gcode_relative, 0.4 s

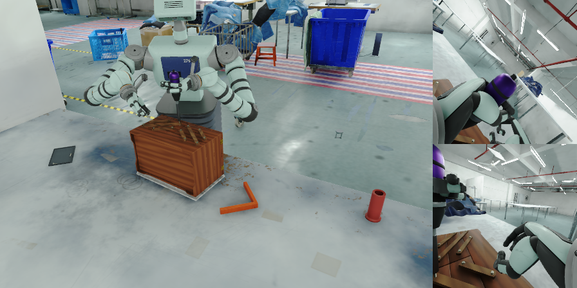R 621 -15 257, 17 67 -72, 97 3 26, 5, tips 15 27 90, 15 52 91, 6 36 62. L 581 37 361, 27 -96 7, -96 -26 6, 0, tips 11 -38 97, 17 -26 97, 5 -37 69. Base. Camera 1683 390 750, -86 -13 -49, -13 99 -4

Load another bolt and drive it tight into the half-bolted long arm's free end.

T1 G91 G1 X0.0 Y0.0 Z0.0 A0.0 B0.0 C0.0 S4.7
T2 G91 G1 X2.2 Y-0.3 Z-1.3
T2 M100 (index) 0.2 -0.2 1.2
